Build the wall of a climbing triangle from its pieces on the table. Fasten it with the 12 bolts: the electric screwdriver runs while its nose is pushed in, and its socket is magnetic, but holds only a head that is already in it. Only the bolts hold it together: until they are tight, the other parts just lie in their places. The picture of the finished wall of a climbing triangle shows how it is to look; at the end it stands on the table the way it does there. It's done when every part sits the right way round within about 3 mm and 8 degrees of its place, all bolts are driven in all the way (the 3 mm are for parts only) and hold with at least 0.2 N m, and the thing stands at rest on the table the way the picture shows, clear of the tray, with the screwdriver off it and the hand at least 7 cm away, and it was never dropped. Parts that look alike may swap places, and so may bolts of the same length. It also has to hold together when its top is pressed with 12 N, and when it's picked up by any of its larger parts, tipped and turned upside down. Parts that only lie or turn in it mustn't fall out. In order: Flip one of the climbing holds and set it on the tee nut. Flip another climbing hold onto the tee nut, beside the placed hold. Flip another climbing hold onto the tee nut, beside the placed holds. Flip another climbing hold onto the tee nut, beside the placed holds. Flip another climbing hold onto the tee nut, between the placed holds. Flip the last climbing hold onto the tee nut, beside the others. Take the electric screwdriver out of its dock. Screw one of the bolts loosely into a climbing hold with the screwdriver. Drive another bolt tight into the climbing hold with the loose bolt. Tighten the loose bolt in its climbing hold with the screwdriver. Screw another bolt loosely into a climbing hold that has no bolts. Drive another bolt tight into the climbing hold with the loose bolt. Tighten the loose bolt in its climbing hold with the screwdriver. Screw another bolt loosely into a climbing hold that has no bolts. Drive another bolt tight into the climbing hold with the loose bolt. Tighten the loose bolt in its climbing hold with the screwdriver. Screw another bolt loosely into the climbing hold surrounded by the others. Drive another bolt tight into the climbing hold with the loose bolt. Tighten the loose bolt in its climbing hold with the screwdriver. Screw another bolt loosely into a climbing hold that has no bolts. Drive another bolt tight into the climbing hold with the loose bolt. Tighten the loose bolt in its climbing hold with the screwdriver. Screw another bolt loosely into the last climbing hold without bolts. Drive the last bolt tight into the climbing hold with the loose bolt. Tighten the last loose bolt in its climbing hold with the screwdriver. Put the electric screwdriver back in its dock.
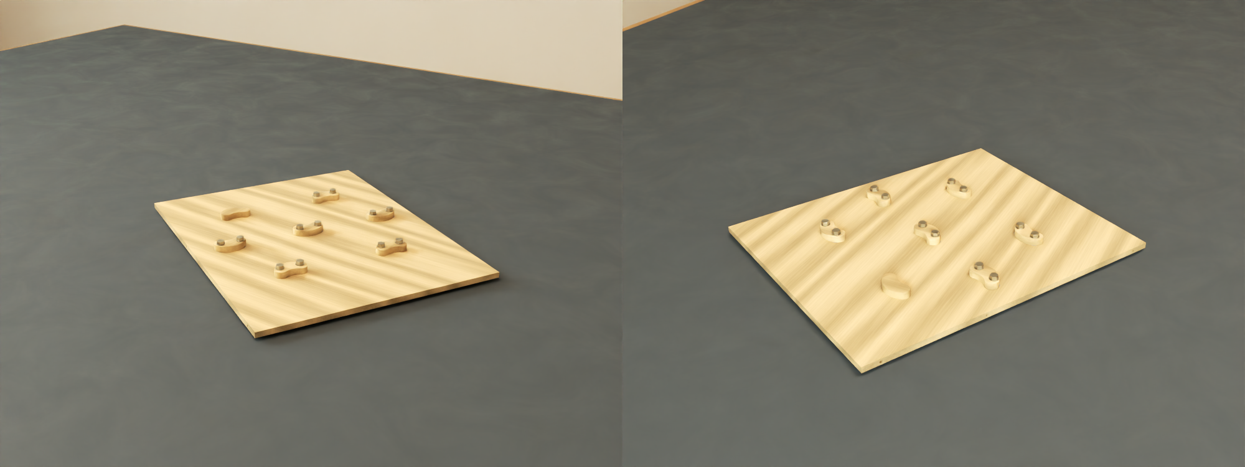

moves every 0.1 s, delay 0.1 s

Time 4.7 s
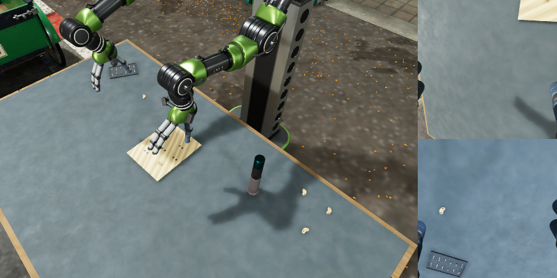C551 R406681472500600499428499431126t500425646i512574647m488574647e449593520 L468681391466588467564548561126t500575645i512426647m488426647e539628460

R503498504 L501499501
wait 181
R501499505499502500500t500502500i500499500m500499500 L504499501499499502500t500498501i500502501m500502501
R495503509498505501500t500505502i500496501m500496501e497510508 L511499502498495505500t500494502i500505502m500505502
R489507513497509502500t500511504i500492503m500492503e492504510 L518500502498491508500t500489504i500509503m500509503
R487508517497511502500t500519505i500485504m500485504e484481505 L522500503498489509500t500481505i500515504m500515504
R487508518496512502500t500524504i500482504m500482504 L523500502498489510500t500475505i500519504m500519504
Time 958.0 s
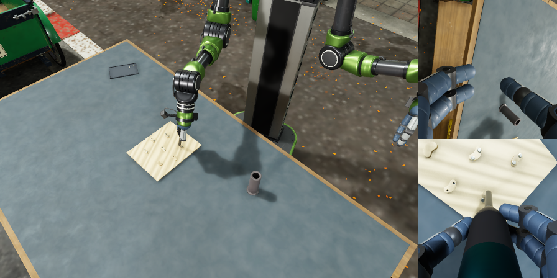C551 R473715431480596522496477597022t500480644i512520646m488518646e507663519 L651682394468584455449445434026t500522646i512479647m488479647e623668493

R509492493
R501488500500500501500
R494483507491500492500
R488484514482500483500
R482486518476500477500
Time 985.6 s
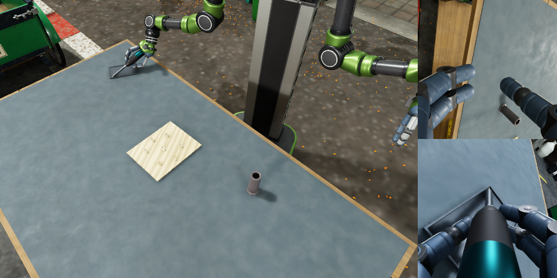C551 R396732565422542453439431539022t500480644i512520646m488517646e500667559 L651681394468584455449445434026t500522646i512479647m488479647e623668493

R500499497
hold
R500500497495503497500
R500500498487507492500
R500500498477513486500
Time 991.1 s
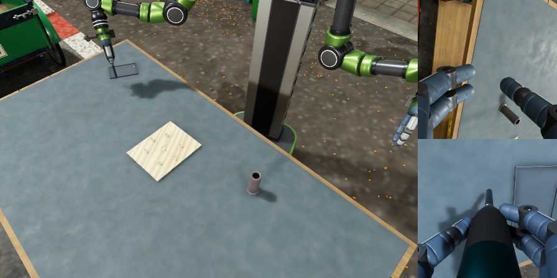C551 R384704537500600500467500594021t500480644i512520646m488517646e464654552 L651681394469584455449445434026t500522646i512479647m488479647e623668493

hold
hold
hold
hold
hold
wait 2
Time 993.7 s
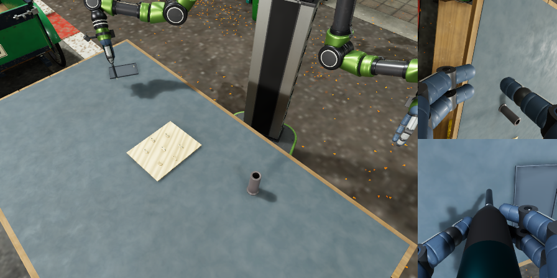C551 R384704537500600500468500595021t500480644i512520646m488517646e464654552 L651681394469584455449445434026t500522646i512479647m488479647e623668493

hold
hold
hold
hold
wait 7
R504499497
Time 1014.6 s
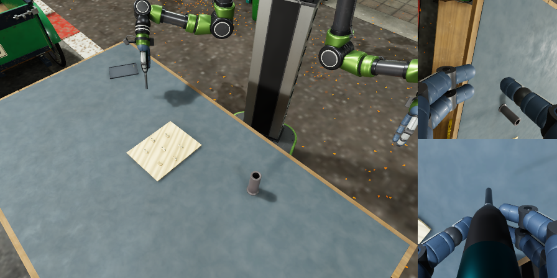C551 R425705524495598482493518598021t500480644i512520646m488517646e512669551 L651682394468584455449445434026t500522646i512479647m488479647e623668493

R469504564507500498500
R469504564507500498500
R470505564507500498500
R470505563507500498500
R471505561507500499500
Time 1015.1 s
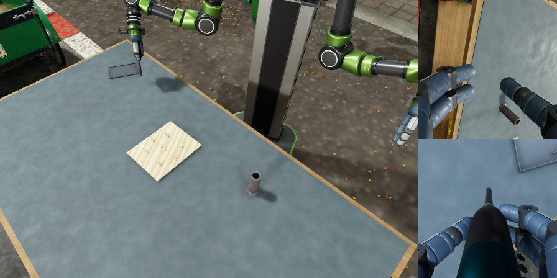C551 R413707549497599490494509599021t500480644i512520646m488517646e497667555 L651681394468584455449445434026t500522646i512479647m488479647e623668493

R472505558507500499500
R476504551506500499500
R480503541505500499500
R486501528
R493500516
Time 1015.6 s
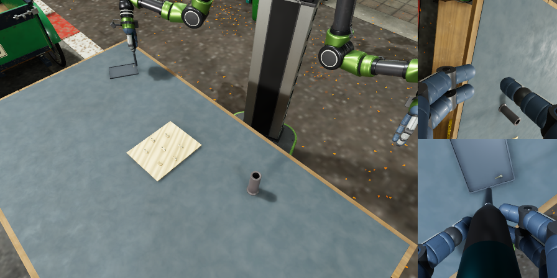C551 R403710570500600498494502600021t500480644i512520646m488516646e483663562 L651681394468584455449445434026t500522646i512479647m488479647e623668493

hold
hold
hold
hold
hold
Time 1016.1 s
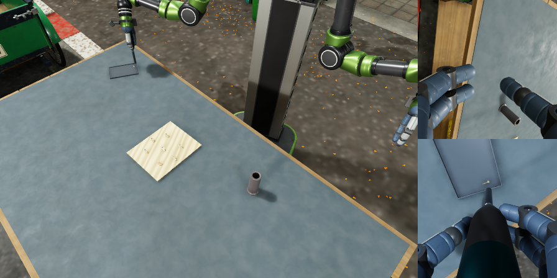C551 R401711574500600500494500600021t500480644i512520646m488516646e481661563 L651681394469584455449445434026t500522646i512479647m488479647e623668493

hold
hold
hold
hold
hold
hold
hold
hold
hold
hold
hold
Ri500481492
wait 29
R497501501
R492505500500500499500
R490508500
R491509500
R493507498500507500500
R494505496500516500500
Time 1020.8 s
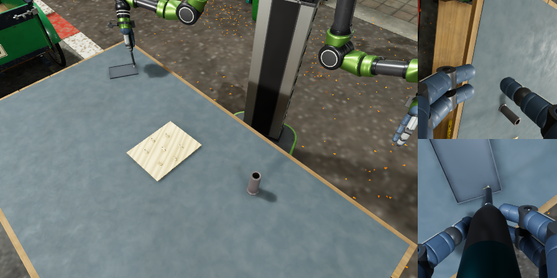C551 R398713574501600500494500600021t500480644i512520646m488516646e478660564 L651681394469584455449445434026t500522646i512479647m488479647e623668493

R495502492500530500500
R494501489500541500500
R493501486500550500500
R492501485500554501500
R492500485500549501500
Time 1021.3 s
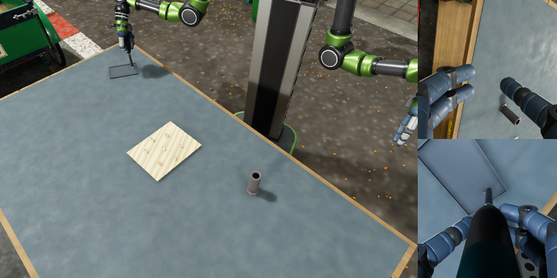C551 R395714571502600500532499595021t500480644i512520646m488517646e482662562 L651681394468584455449445434026t500522646i512479647m488479647e623668493

R491500486499540502500
R490501487499527501500
R489501488
R489501488
R489500489
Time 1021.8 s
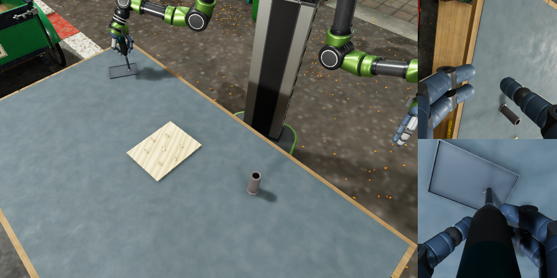C551 R392714566501600499573500568021t500480644i512520646m488517646e488664558 L651682394468584455449445434026t500522646i512479647m488479647e623668493

R489500489500501501500
R488500490
R488500490
R487500489
R487500490
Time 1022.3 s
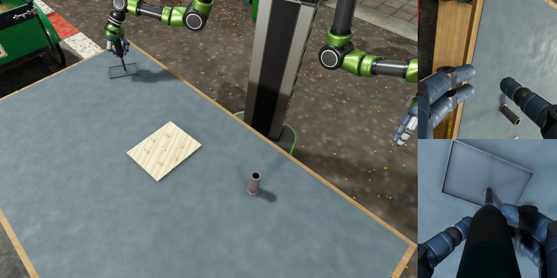C551 R387714562501600499575500566021t500480644i512520646m488517646e485663557 L651682394468584455449445434026t500522646i512479647m488479647e623668493

R488500490
R488500490
R488500490
R489500490
R489500490
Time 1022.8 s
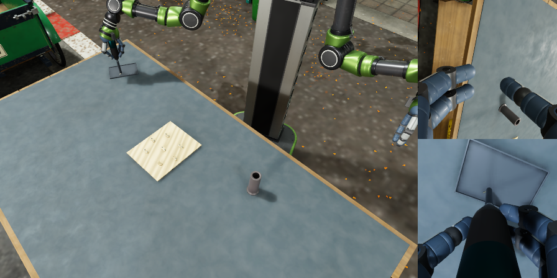C551 R382714558501600499575500566021t500480644i512520646m488517646e480662556 L651681394468584455449445434026t500522646i512479647m488479647e623668493

R489500490
R488501490
R488500490
R488500491
R489500492
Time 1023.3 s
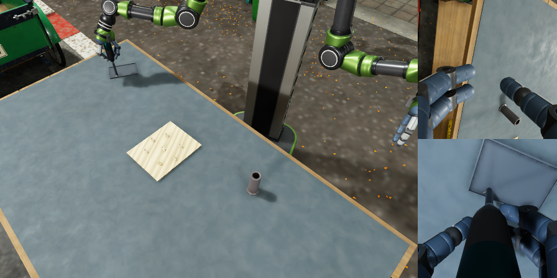C551 R377714554501600499575500566021t500480644i512520646m488517646e476660556 L651681394468584455449445434026t500522646i512479647m488479647e623668493

R491500493
R492499495
R495497496
R497495498
R499492499
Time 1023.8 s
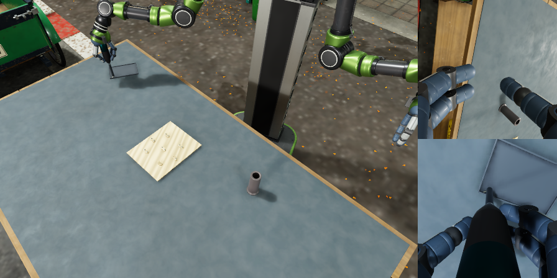C551 R374714551501600500575500566021t500480644i512520646m488517646e473658555 L651681394468584455449445434026t500522646i512479647m488479647e623668493

R502491499500497502500
R506491499502492505500
R513493497505484510500
R520494495509476515500
R526496495512468519500
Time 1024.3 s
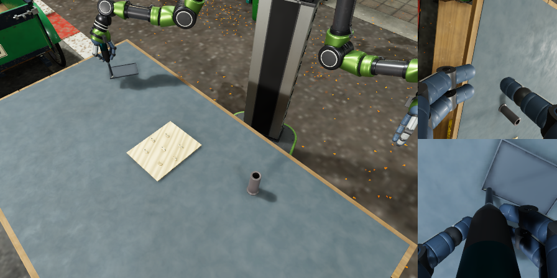C551 R374712550496600501570501571021t500480644i512520646m488517646e475660554 L651681394469584455449445434026t500522646i512479647m488479647e623668493

R530498496514463522500
R532501499515460523500
R533503502516459524500
R531506506516459524500
R529509509516460524500
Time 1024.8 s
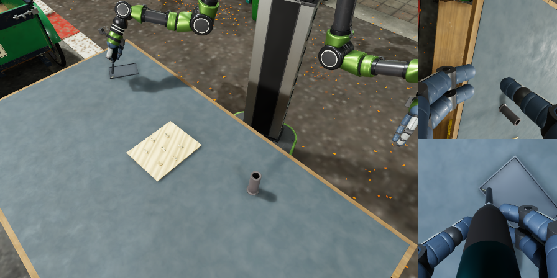C551 R384712549466593511530500596021t500480644i512520646m488516646e494667553 L651681394469584455449445434026t500522646i512479647m488479647e623668493

R526512512515461523500
R524514514515461523500
R521516517514462522500
R519517519514463522500
R516518521514464521500
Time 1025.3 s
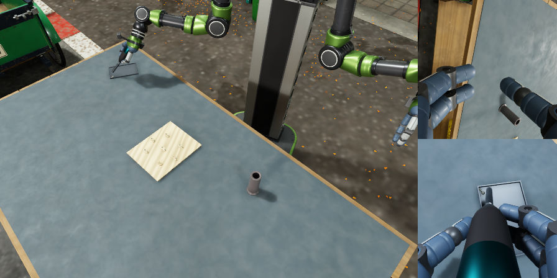C551 R394717553435576503481480596021t500480644i512520646m488516646e510669552 L651681394468584455449445434026t500522646i512479647m488479647e623668493

R513518522514464521500
R510519524514464520500
R507519525514464520500
R504518525514465520500i500481493
R501517525513467520500
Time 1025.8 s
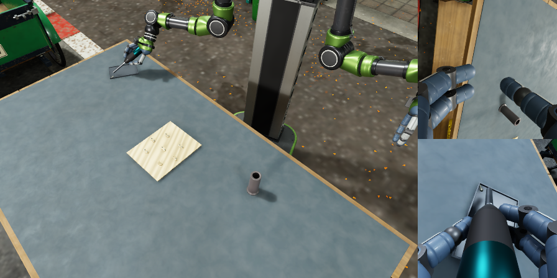C551 R398724561420557480448453572021t500480644i512520646m488516646e511669553 L651681394468584455449445434026t500522646i512479647m488479647e623668493

R500515522511471517500
R498511518509477513500
R498507512507484509500
R499503507
hold
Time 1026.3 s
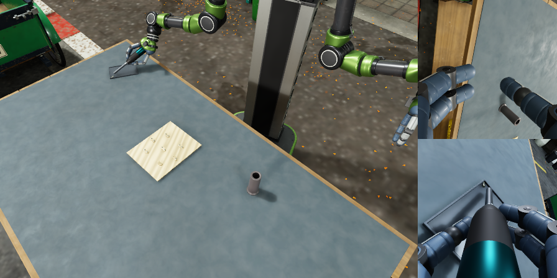C551 R398729569421544457440432542021t500480644i512519646m488516646e502668559 L651681394468584455449445434026t500522646i512479647m488479647e623668493

hold
hold
hold
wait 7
R501499501500499500500
hold
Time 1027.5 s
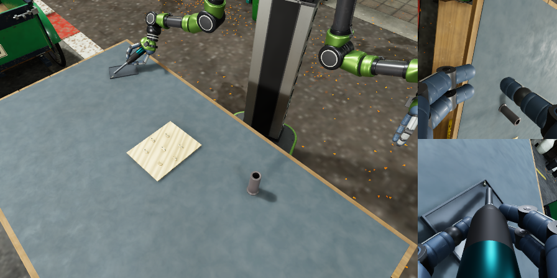C551 R398730569422543456440430539021t500480644i512519646m488516646e501668559 L651681394468584455449445434026t500522646i512479647m488479647e623668493

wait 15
Rt500519493
hold
hold
hold
hold
hold
hold
hold
hold
hold
R501499499
R501501496
R501503494
R500504493
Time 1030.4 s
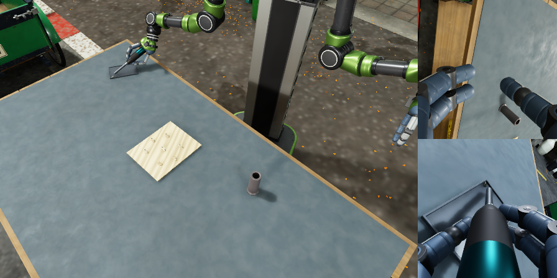C551 R398730569422543455439430538021t500480644i512519646m488516646e501668559 L651681394469584455449445434026t500522646i512479647m488479647e623668493

R499504494
R498503496
R498502497
R497500497
R497500497
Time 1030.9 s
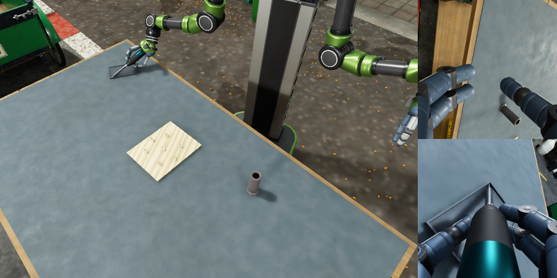C551 R397732566422543455439430538021t500480644i512519646m488516646e501668559 L651681394468584455449445434026t500522646i512479647m488479647e623668493

R497499497
R498499497
hold
R500499497
R501499497
